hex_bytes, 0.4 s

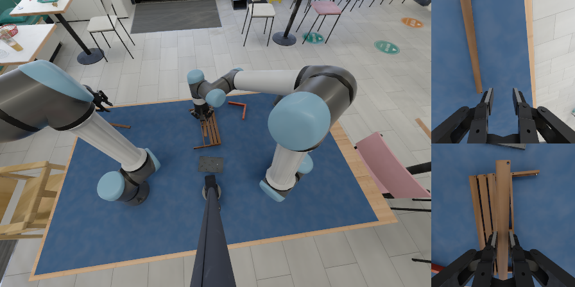R -71 719 507, 6 99 -10, -99 5 -11, 18. L -673 709 593, 22 96 17, 14 -20 97, 34. Camera 843, 0 90 43, 100 0 0

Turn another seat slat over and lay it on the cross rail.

88C84CA009C06E8771E8DB6762D7959DB9878879AD
